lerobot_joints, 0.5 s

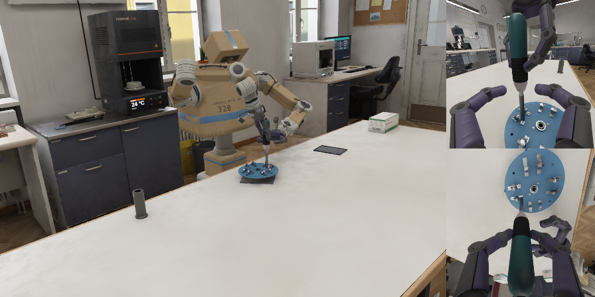R joints 126 25 -114 89 -57 31 3, 475 -141 200, 11 34 -93, -94 35 1, 24, tips 0 -19 145, 0 21 146. L joints 59 19 -88 95 12 -7 147, 461 -114 163, 42 -91 1, -91 -42 0, 44, tips 0 30 130, 0 -30 131. Torso joints 401. Base. Camera 1536 -1216 643, -75 59 -31, 63 77 -7
{"right_j1.pos": 125.5, "right_j2.pos": 24.9, "right_j3.pos": -114.5, "right_j4.pos": 89.4, "right_j5.pos": -56.7, "right_j6.pos": 30.9, "right_j7.pos": 3.0, "right_grip.pos": 19, "right_thumb_x.pos": 0.0, "right_thumb_y.pos": -19.2, "right_thumb_z.pos": 145.4, "right_index_x.pos": 0.0, "right_index_y.pos": 21.3, "right_index_z.pos": 145.7, "left_j1.pos": 59.1, "left_j2.pos": 19.3, "left_j3.pos": -88.3, "left_j4.pos": 94.9, "left_j5.pos": 12.3, "left_j6.pos": -6.5, "left_j7.pos": 146.9, "left_grip.pos": 35, "left_thumb_x.pos": 0.0, "left_thumb_y.pos": 30.3, "left_thumb_z.pos": 130.3, "left_index_x.pos": 0.0, "left_index_y.pos": -29.8, "left_index_z.pos": 130.7, "t1.pos": 401.4, "forward.pos": 0.0, "left.pos": 0.0, "turn_left.pos": 0.0}

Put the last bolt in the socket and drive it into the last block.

{"right_j1.pos": 124.8, "right_j2.pos": 24.9, "right_j3.pos": -114.7, "right_j4.pos": 89.1, "right_j5.pos": -56.3, "right_j6.pos": 30.3, "right_j7.pos": 2.7, "right_grip.pos": 7, "right_thumb_x.pos": 0.0, "right_thumb_y.pos": 9.5, "right_thumb_z.pos": 130.5, "right_index_x.pos": 0.0, "right_index_y.pos": -18.9, "right_index_z.pos": 124.4, "left_j1.pos": 59.1, "left_j2.pos": 19.3, "left_j3.pos": -88.3, "left_j4.pos": 94.9, "left_j5.pos": 12.3, "left_j6.pos": -6.5, "left_j7.pos": 146.9, "left_grip.pos": 35, "left_thumb_x.pos": 0.0, "left_thumb_y.pos": 30.1, "left_thumb_z.pos": 130.2, "left_index_x.pos": 0.0, "left_index_y.pos": -29.9, "left_index_z.pos": 130.6, "t1.pos": 401.4, "forward.pos": 0.0, "left.pos": -0.1, "turn_left.pos": 0.0}
